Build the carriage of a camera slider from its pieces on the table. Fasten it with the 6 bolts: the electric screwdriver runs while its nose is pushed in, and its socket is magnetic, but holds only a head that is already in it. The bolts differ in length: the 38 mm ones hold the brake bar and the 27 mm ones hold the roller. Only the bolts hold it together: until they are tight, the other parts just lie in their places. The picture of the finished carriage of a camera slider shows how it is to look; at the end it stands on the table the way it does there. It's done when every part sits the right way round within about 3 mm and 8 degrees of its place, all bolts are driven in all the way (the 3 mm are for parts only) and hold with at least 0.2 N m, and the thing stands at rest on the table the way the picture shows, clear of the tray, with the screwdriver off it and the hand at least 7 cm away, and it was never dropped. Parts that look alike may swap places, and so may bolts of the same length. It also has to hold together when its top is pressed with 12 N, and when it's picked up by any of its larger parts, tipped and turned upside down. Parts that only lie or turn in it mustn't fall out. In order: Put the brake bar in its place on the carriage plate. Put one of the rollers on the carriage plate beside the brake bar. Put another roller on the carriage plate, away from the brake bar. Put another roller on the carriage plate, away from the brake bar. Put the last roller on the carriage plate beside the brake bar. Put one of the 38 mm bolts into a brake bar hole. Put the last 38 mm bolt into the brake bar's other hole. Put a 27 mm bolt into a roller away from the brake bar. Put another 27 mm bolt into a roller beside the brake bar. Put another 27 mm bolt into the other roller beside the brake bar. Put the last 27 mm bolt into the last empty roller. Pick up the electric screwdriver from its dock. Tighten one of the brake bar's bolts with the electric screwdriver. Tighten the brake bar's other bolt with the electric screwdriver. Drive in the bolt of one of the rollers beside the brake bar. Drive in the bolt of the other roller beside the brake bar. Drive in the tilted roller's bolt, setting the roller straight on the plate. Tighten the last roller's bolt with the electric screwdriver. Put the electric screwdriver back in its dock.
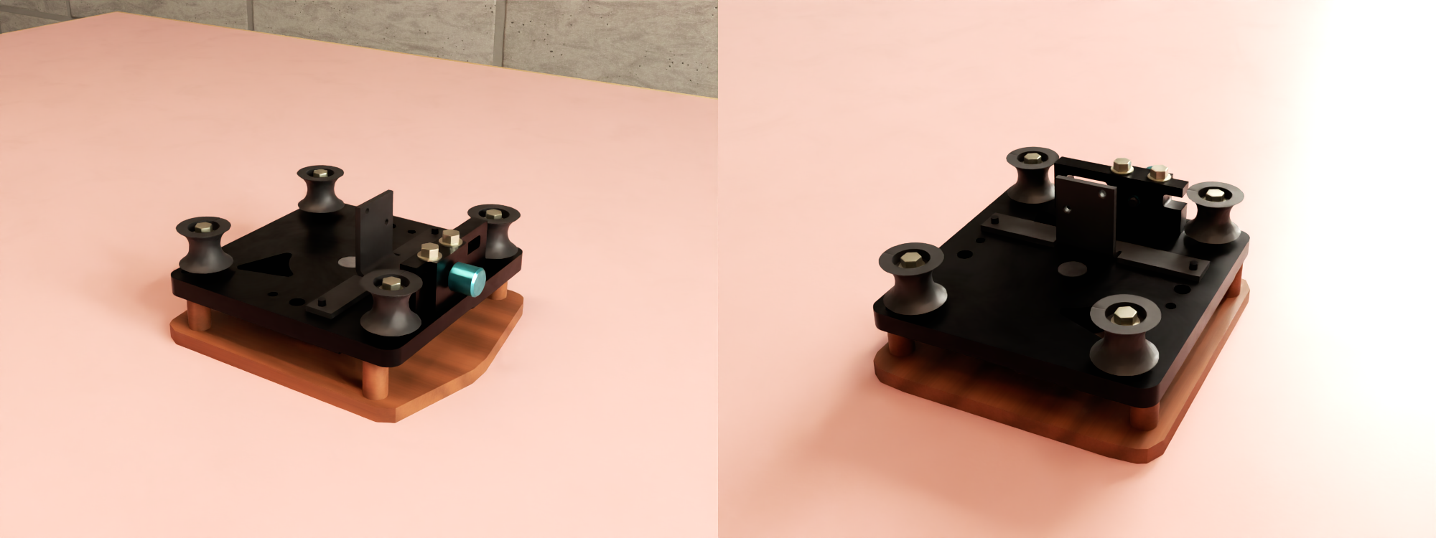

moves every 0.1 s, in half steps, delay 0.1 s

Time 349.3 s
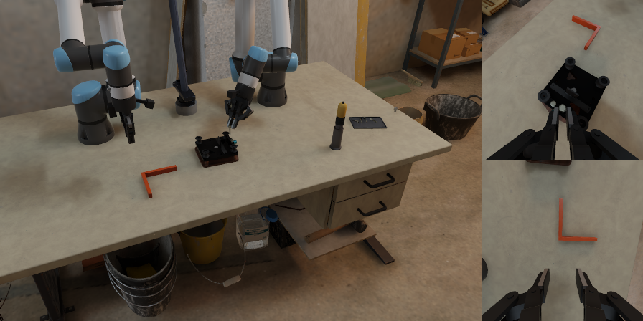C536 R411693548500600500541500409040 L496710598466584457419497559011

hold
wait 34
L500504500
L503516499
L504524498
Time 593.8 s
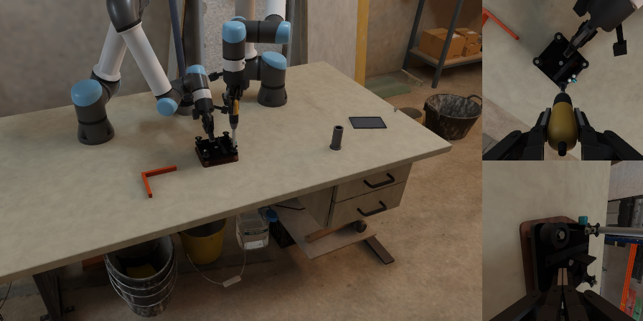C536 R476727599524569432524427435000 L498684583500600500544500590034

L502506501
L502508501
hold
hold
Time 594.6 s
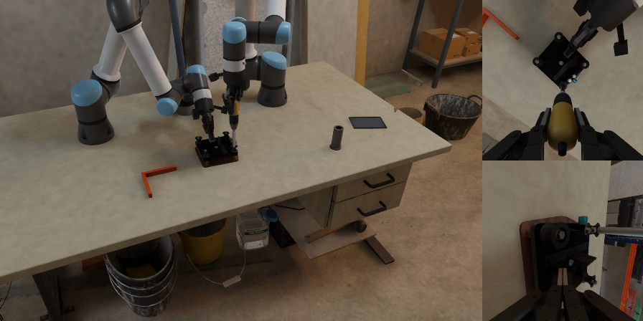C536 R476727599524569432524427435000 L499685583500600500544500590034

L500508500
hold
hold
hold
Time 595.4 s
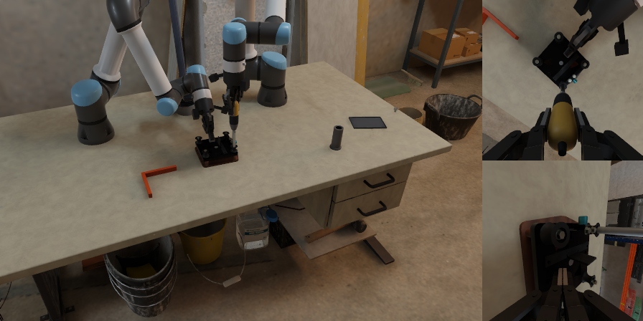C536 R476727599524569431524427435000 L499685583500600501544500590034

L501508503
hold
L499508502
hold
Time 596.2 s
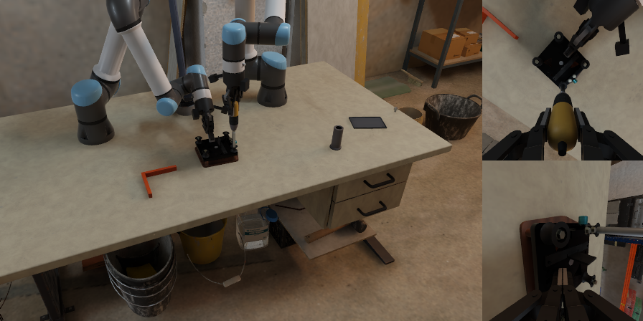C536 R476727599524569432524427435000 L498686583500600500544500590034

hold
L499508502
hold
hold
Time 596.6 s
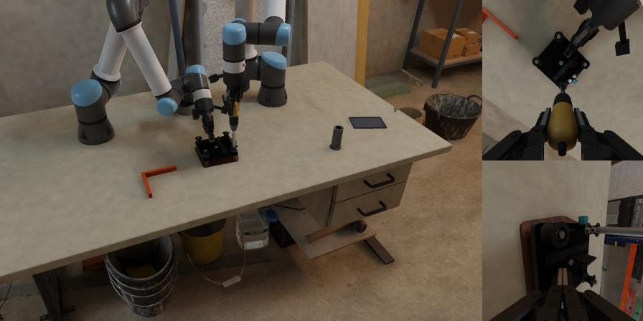C536 R476727599524569432524427435000 L498686583500600500544500590034

hold
L502508501
hold
hold
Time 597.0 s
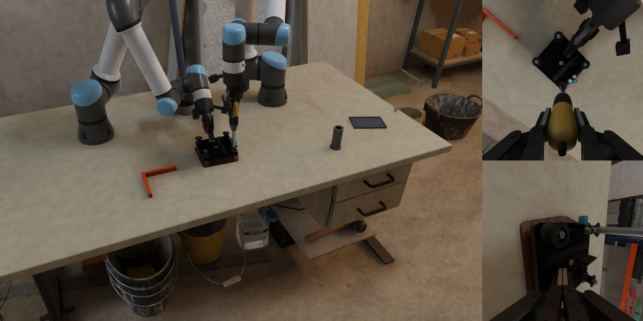C536 R476727599524569432524428435000 L498686583500600500544500590034

hold
hold
hold
L500508500
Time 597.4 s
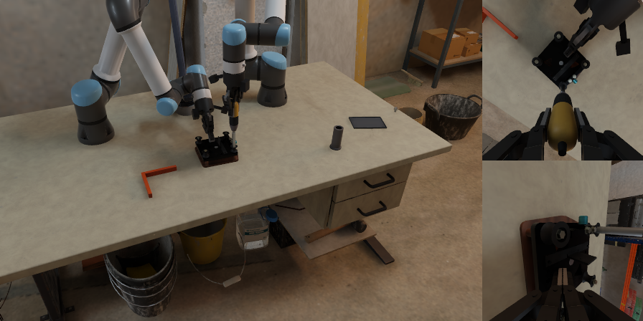C536 R476727599524569432524428435000 L498686583500600500544500590034

hold
hold
L502506501
hold
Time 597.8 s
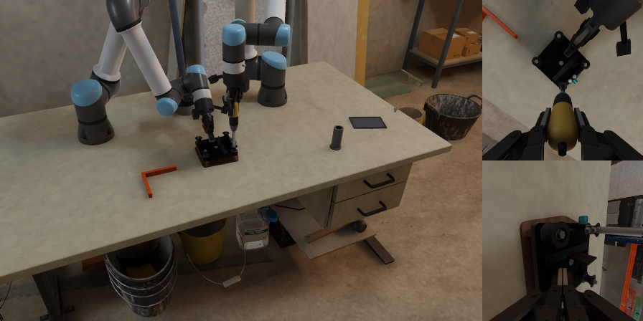C536 R476727599524569432524428435000 L498686583500600500543500590034

hold
hold
hold
hold
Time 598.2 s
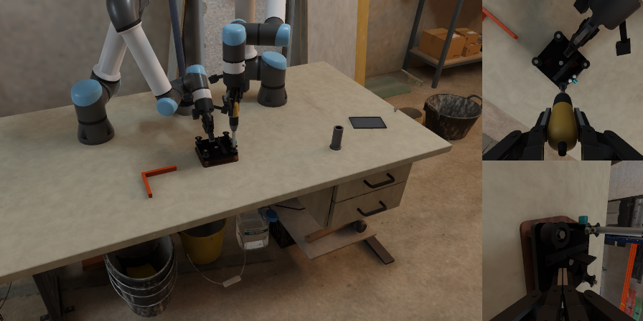C536 R476727599524569432524427435000 L499686583500600500544500590034

hold
hold
hold
hold
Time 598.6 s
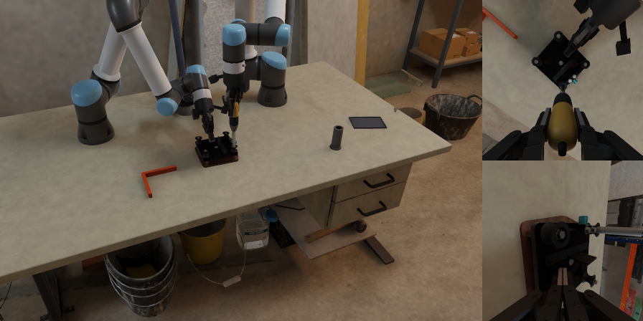C536 R476727599524569432524428435000 L499686583500600500544500590034

hold
R499510502
hold
R499508502
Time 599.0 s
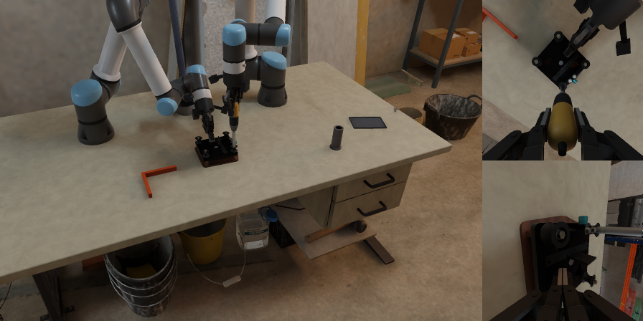C536 R476727599524569431524427435000 L499686583500600500544500590034

hold
hold
hold
hold
hold
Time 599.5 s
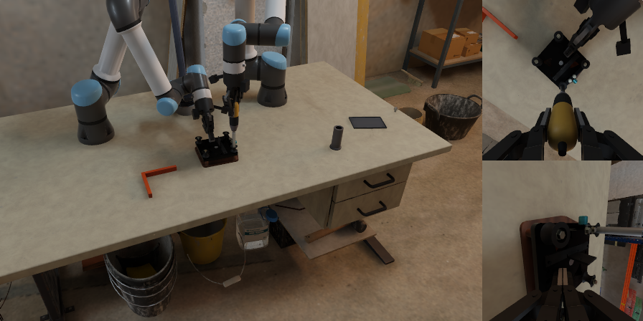C536 R476727599524569432524427435000 L499686583500600500544500590034

hold
hold
R497510501
hold
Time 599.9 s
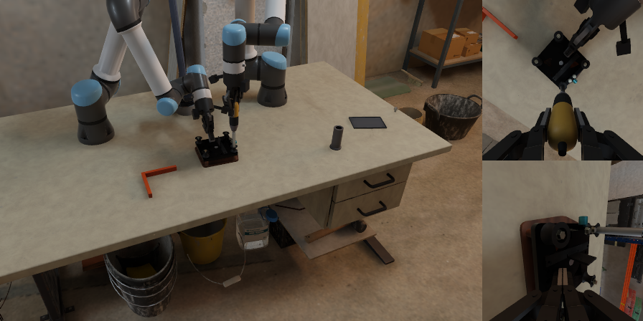C536 R476727599524569432524427435000 L499686583500600500544500590034

hold
hold
hold
hold
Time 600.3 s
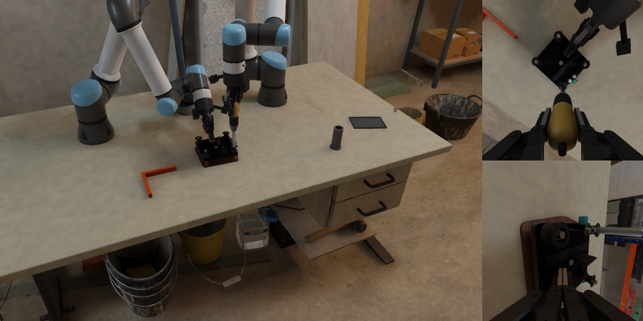C536 R476727599524569432524427435000 L499686583500600500544500590034

hold
hold
hold
hold
hold
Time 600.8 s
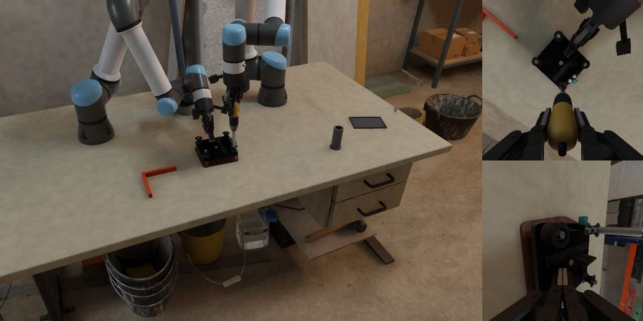C536 R476727599524569431524427435000 L499686583500600500544500590034

hold
hold
hold
hold
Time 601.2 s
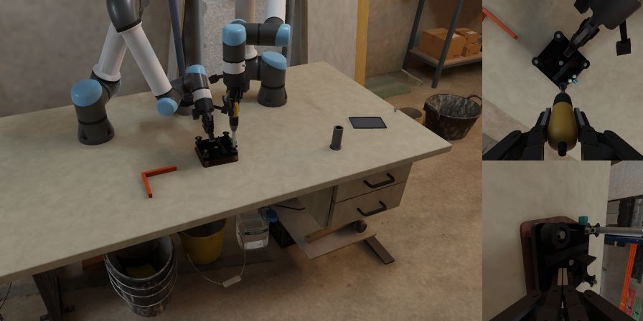C536 R476727599524569431524427435000 L499686583500600500544500590034

hold
R497508501
hold
hold
R498510499
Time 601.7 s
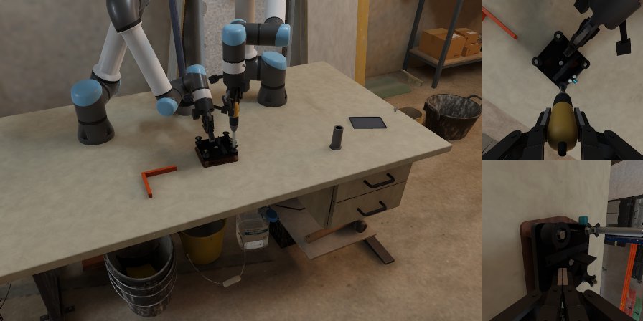C536 R476727599524569432524428435000 L499686583500600500544500590034

L499508502
hold
R498508499
hold
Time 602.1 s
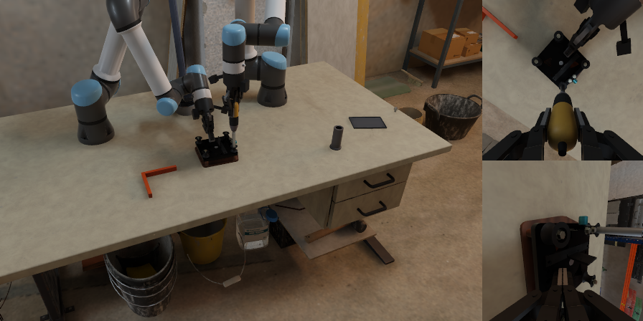C536 R476727599524569432524427435000 L498686583500600500544500590034

hold
hold
hold
hold
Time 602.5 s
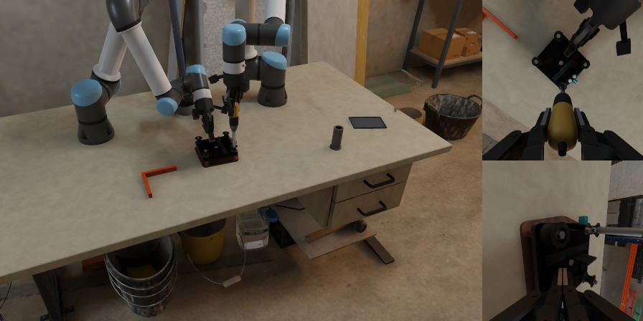C536 R476727599524569432524428435000 L498686583500600500544500590034

R497510501
hold
hold
R497508501
hold
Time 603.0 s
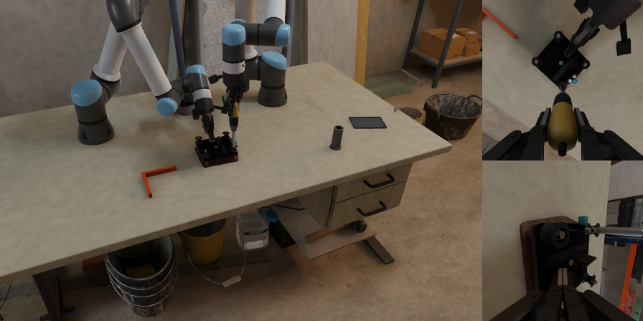C536 R476727599524569431524427435000 L498686583500600500544500590034

hold
hold
L502500501
L502482501
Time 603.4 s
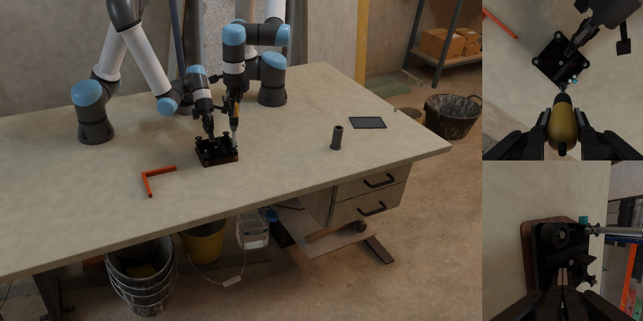C536 R476727599524569432524428435000 L499686583500600500544500590034

L499466502
L494452498
L478454490
L454476482
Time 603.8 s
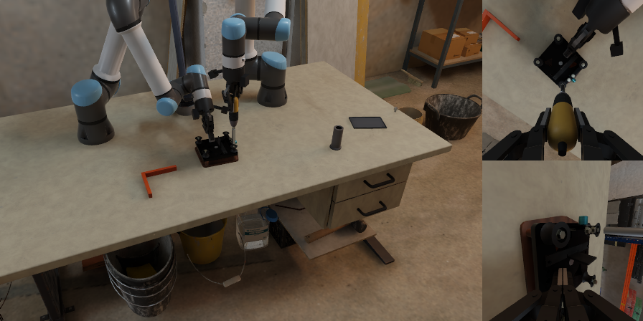C536 R476727599524569432524428435000 L498680583500600501544499590034

L431496477
L419502476
L419500476
L424500479
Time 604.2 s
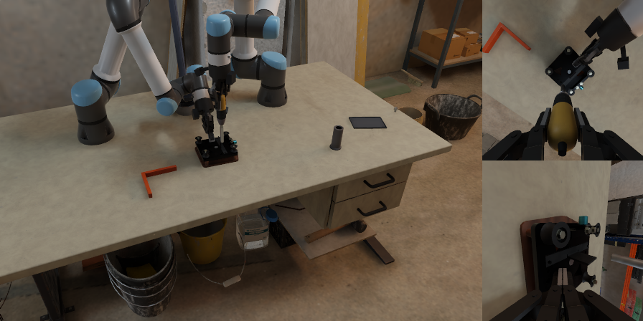C536 R476727599524569432524427435000 L485677579501600501544499590034

L437502483
L456506489
L476506493
L489502495
